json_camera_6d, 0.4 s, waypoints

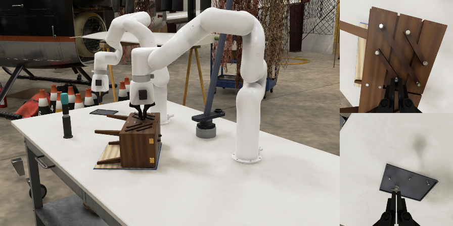R -429 -85 2340, -3 100 7, 100 4 -2, 2. L -117 4 1642, 1 94 35, 99 -6 16, 6. Camera 635, -2 -96 -27
{"right": {"position": [-0.429, -0.085, 2.340], "rotation": [0.026, -0.069, 0.997, 0.999, 0.035, -0.024], "gripper": 0.002}, "left": {"position": [-0.117, 0.004, 1.642], "rotation": [-0.169, -0.343, 0.924, 0.986, -0.064, 0.156], "gripper": 0.006}}

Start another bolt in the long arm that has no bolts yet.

{"right": {"position": [-0.429, -0.085, 2.340], "rotation": [0.026, -0.069, 0.997, 0.999, 0.036, -0.024], "gripper": 0.000}, "left": {"position": [-0.127, 0.006, 1.646], "rotation": [0.683, -0.279, 0.675, 0.727, 0.177, -0.663], "gripper": 0.000}}
